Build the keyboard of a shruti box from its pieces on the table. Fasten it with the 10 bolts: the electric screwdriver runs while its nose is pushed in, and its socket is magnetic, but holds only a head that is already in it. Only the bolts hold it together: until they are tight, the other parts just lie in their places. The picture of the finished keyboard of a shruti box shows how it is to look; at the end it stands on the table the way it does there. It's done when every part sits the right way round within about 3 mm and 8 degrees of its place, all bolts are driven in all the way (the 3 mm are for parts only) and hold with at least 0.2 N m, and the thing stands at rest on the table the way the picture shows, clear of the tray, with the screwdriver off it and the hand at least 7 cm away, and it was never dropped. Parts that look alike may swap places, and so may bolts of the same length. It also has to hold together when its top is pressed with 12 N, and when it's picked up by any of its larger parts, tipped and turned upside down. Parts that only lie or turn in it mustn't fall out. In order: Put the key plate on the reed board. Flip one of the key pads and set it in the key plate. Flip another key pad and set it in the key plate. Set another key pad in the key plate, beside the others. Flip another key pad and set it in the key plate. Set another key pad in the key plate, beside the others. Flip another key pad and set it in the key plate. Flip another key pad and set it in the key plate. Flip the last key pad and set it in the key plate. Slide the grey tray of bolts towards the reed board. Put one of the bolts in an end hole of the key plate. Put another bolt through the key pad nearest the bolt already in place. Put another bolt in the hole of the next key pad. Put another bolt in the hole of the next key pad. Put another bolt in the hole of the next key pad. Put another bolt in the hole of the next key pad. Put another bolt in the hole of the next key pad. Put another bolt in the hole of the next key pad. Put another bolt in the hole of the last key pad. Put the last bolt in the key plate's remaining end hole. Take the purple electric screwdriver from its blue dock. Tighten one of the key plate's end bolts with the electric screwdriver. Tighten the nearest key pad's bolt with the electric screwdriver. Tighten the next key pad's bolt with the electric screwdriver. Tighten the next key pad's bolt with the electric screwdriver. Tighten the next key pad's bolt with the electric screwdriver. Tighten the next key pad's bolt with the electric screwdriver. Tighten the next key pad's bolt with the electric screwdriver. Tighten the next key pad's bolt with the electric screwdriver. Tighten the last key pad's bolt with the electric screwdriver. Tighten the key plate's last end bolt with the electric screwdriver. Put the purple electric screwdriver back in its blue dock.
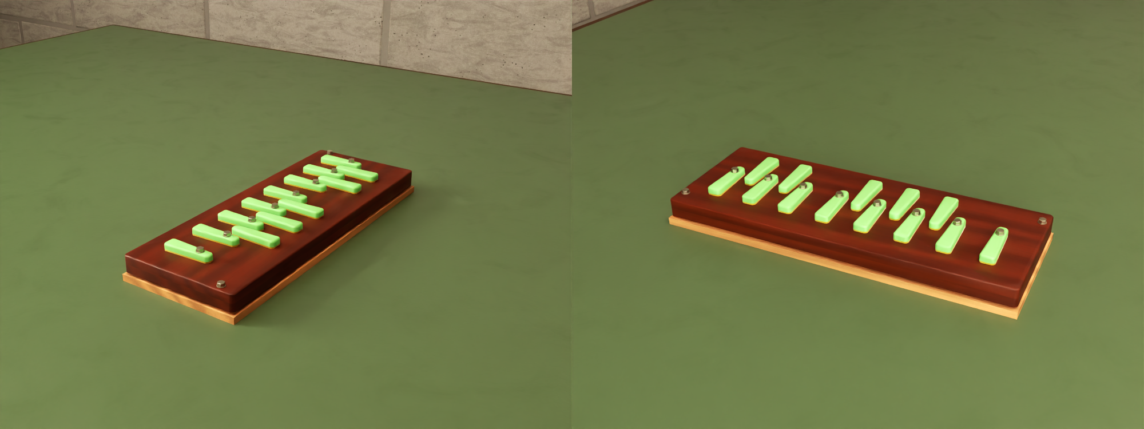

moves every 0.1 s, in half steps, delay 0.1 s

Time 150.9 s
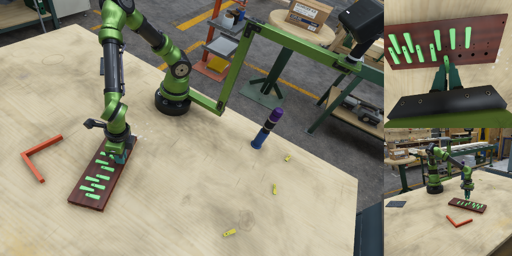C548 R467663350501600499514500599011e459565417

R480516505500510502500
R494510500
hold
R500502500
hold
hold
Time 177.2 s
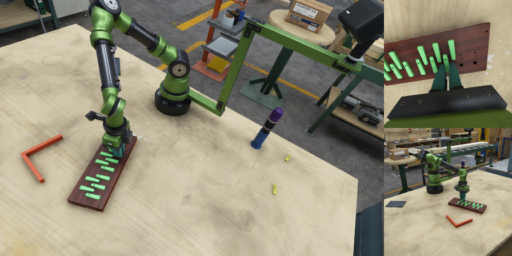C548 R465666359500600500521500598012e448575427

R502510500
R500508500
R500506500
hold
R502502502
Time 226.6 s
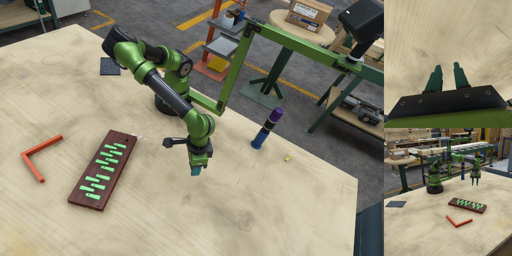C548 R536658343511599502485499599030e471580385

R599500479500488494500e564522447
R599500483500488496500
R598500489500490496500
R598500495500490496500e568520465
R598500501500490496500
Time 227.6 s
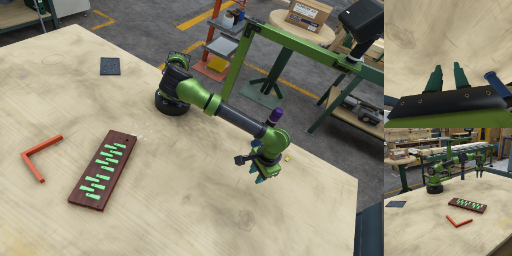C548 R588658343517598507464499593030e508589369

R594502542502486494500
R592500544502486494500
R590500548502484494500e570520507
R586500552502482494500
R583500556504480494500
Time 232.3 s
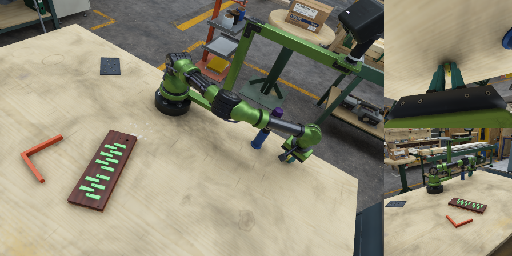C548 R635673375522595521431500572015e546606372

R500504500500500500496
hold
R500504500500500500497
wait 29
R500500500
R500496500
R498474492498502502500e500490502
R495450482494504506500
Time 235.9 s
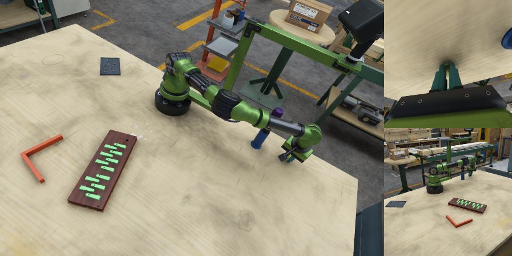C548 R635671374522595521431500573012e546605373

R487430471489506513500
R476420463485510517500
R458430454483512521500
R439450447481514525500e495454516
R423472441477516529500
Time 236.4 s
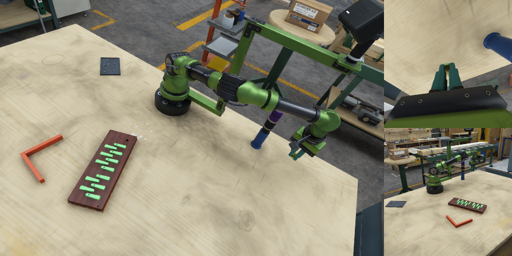C548 R625653363507600505439500579012e546591378

R411490436477518533500
R407498436479518533500
R407498438481516533500e486480503
R401498442481516531500
R398498449483514529500
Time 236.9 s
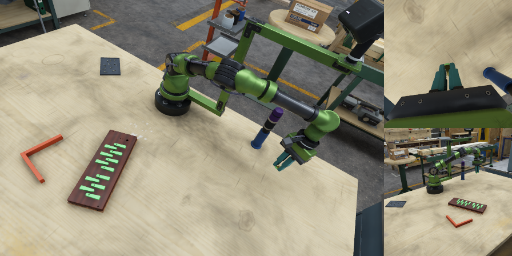C548 R603651348479597489451500587012e542584379

R394498455485514529500
R394500463487514529500e470482497
R392500469489512527500
R393500477491512526500
R393498485491512524500
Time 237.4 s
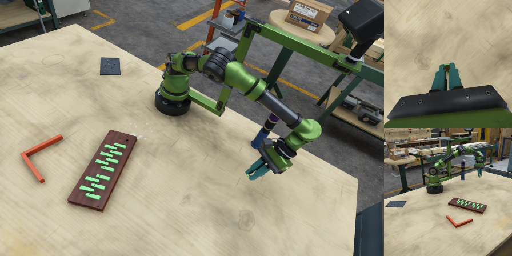C548 R573651337454587481463500593012e534578379

R394498493491510524500
R394498503493510524500e464478508
R394498511493510524500
R395496521493512522500
R397496529495512522500
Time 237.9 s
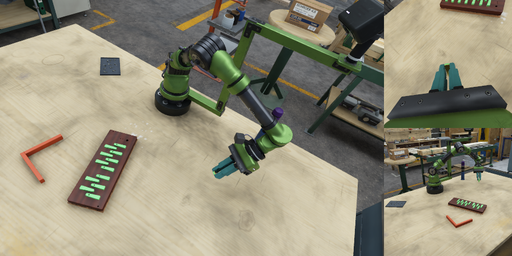C548 R541650338432571481474500596012e522569383

R399502535495510522500e470482511
R406512538495510522500
R414528540497510522500
R422544540497510522500
R428550537497510520500
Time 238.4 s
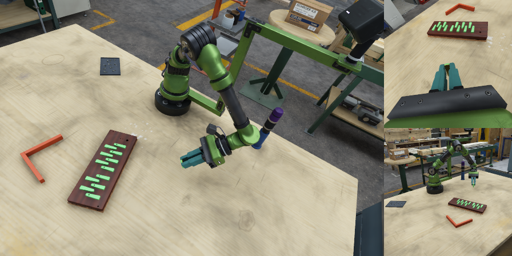C548 R515656348417554485483500599012e517568383

R434546537497510520500e493532470
R453538528499506514500
R475532515498504508500
R488524507
R500516502
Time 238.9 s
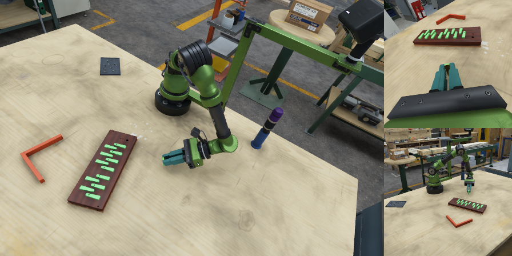C548 R504666354411544489488501599012e516575377

R508510500
R512506501
R516504503
R520504503
R520506503
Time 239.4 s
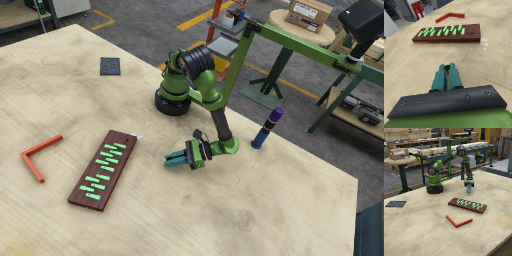C548 R507667355411544489488501599012e518577376

R520508503
R514508501
R506506502
hold
hold
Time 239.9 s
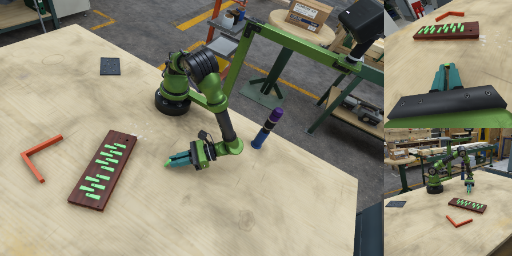C548 R511668355411544489488501599012e521578375

hold
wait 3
R500504500502500496500
R500504502504500492500
R504506502505500480500
R512510503506500462500
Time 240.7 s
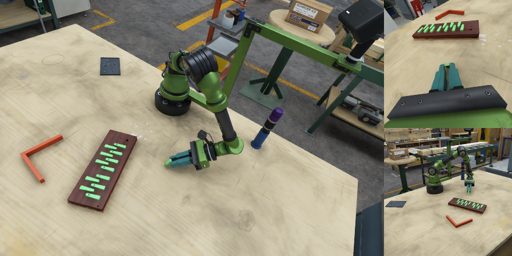C548 R511668355412546489488500599012e520578376

R514514503506500448500e409470518
R514514503507500442500
R512514503509500440500
R508516502509502438500e382488539
R508514502507502436500
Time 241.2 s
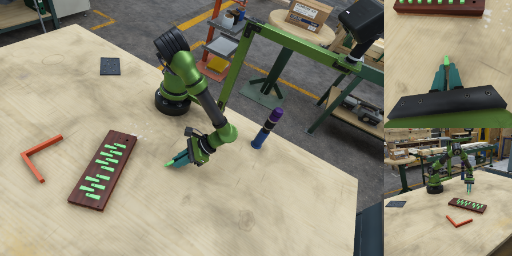C548 R516671356446584494488500599012e491570384

R508514502507500438500
R506512502507500444500e390526543
R504508502506500450500
R502506500504500464500
R502504500501500482514
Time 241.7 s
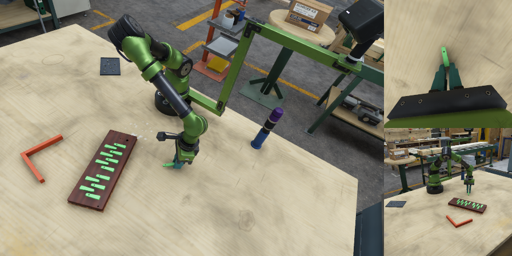C548 R517674356495600500488500599012e465576395

R502502500500500494505
R500500500
R500500500
hold
hold
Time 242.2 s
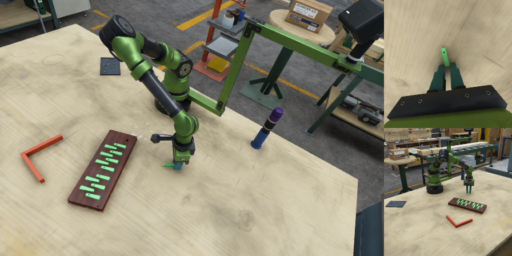C548 R517674356500600500488500599017e463576395

R498500500
R494502500
R488502499
R484502499
R482504497
R488504499
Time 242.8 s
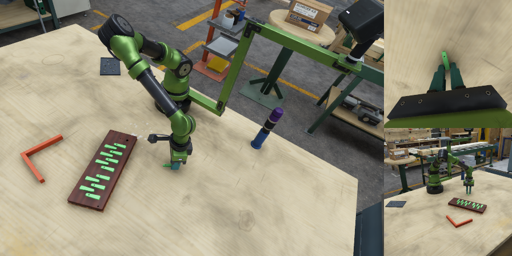C548 R515674356500600500488500599017e462576396

R490504498500500500496
hold
hold
R496504500500500502496
R498504500500500502497
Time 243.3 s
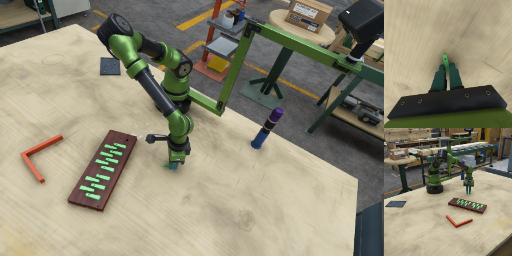C548 R514674356501600500488500599012e461576397

R498504500500500500497
hold
hold
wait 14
R494494500500502502500
R490480500
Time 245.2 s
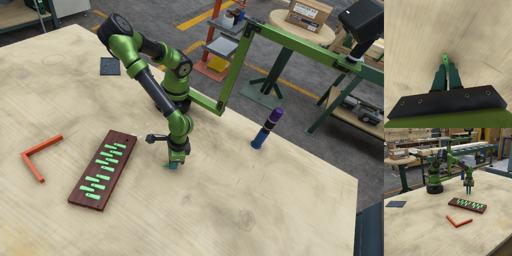C548 R513674356500600500488500599012e461576397

R480460503500504500500
R460446506500508498500e481476557
R438446511500512498500
R421456518500516500500
R413472526500518500500e476484581
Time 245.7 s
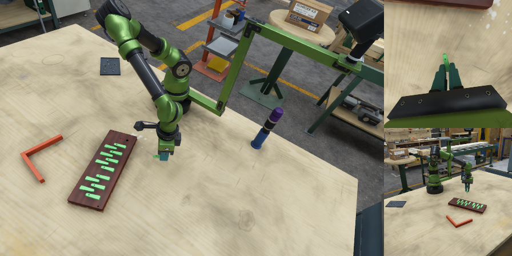C548 R502662358501600500496500600012e458570409

R409488532502518500500
R410500540502518500500
R410508548500518500500e484500577
R420516550500518500500
R434522547500516500500
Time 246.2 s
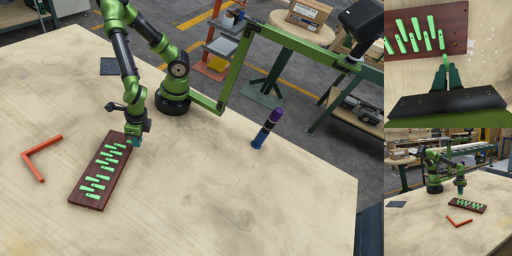C548 R477661368501600500513500599012e453568432

R454522538502510500500e507490532
R475520523502506500500
R488516511e510490498
hold
R500500500500500502500
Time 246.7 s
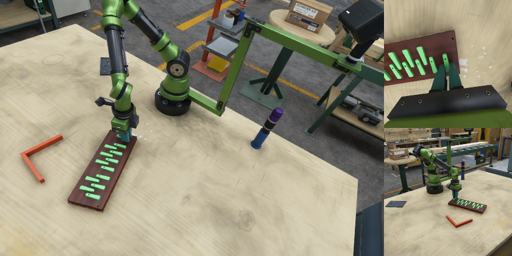C548 R468666376502600500521499598012e453566439

Re508492496
hold
hold
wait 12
R500502500
R502502498e506494496
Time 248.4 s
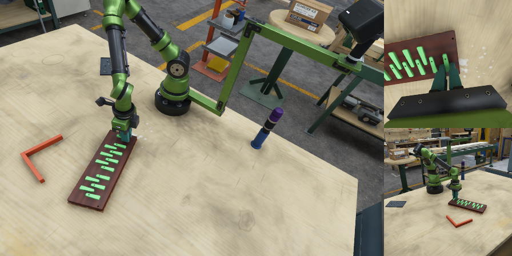C548 R469666376501600500521499598012e454566439

R504504498500502498500e510490492
R504508498498504498500
R502510498e506494492
R502508500
R502504500e510490492
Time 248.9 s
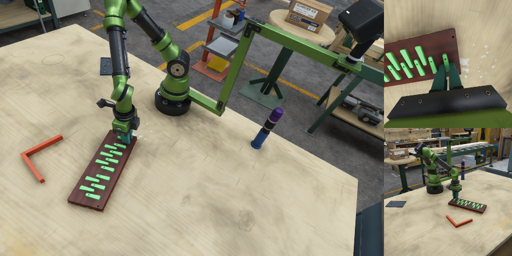C548 R469668375502600499522500597012e456564437

R500504500
Re512490491
hold
Re510492494
hold
